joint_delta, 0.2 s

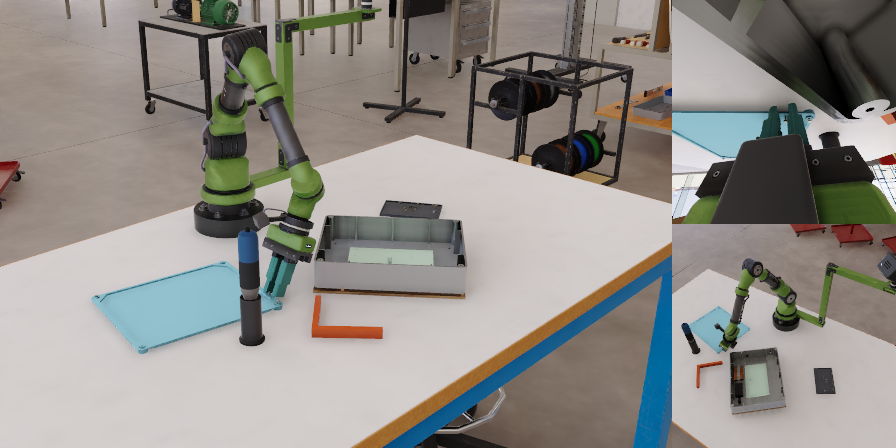R joints 25 33 15 115 -66 48 -76, 366 -172 21, -2 -42 -91, 100 6 -5, 14. Camera 1523 -1155 803, -65 65 -39, 71 71 0

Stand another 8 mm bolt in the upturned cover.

hold
